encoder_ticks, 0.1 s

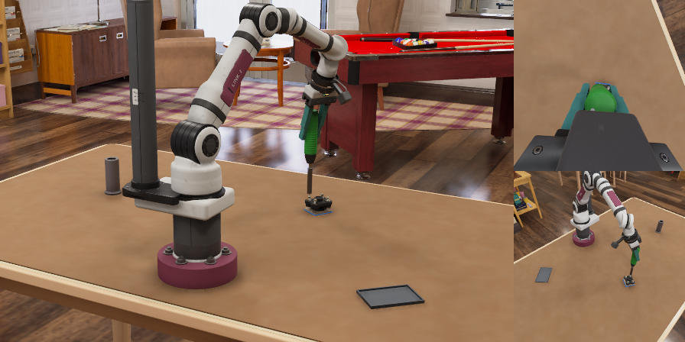R joints 14 34 80 2 73 -104, 488 -39 208, 17 30 -94, 87 -50 0, 33. Camera -1351 -843 701, 85 44 -28, 46 -89 1
2207,2433,2961,2068,2879,862,33

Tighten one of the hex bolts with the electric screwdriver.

2208,2433,2962,2069,2877,862,0
